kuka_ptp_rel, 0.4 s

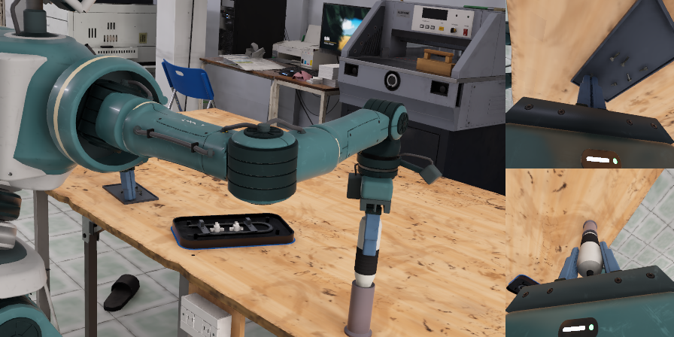R joints 70 88 -66 101 -90 93 -117, 376 -492 168, 1 0 -100, -77 -64 -1, 37. L joints 75 68 -98 110 82 -62 -31, 404 292 17, 5 -17 -98, 96 29 0, 2. Torso joints 344. Base. Camera -485 -1133 592, 65 71 -28, 75 -66 6

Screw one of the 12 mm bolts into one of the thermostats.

R: PTP_REL {A1 2.27, A2 -0.81, A3 2.61, A4 -0.55, A5 0.65, A6 4.83, A7 0.24}
R: GRIP(0.1)
L: PTP_REL {A1 2.58, A2 1.72, A3 2.11, A4 3.25, A5 1.55, A6 -3.50, A7 -0.49}
L: GRIP(2.9)
